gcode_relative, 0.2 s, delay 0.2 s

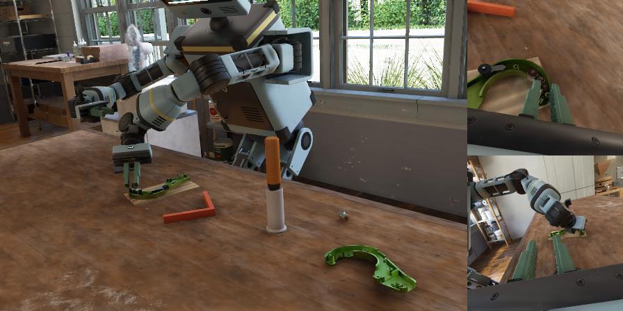R 497 -229 944, 0 100 0, 100 0 0, 26. L 647 120 802, 52 58 -62, 74 -67 -1, 16. Base. Camera 1334 1262 1264, -67 -68 -30, -70 71 -7

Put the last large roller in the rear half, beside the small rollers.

T1 G91 G1 X0.0 Y0.0 Z0.0 A0.0 B0.0 C0.0 S25.4
T2 G91 G1 X0.4 Y1.4 Z17.3
